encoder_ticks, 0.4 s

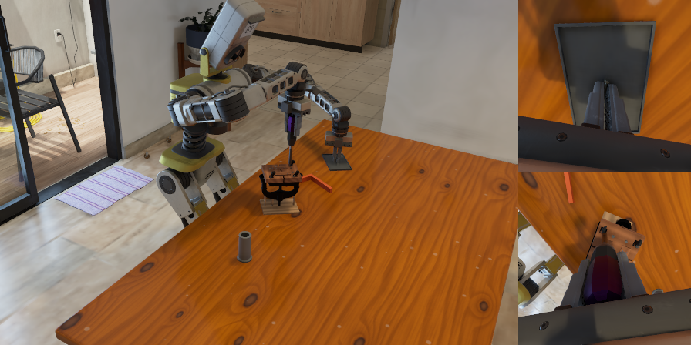R joints 112 24 -87 101 -68 98 7, 382 -49 287, 0 1 -100, 95 -31 0, 32. L joints 55 66 -69 100 -105 82 144, 418 350 15, 0 0 -100, 93 37 0, 4. Torso joints 350. Base. Camera 1055 -1539 993, -42 78 -47, 87 49 3
3322,2322,1058,3195,1278,3159,2128,32,2676,2800,1265,3184,851,2976,3688,4,350,0,0,2048

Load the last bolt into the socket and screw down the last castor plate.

3323,2321,1059,3193,1279,3161,2127,22,2673,2804,1265,3183,851,2971,3683,0,350,0,0,2048
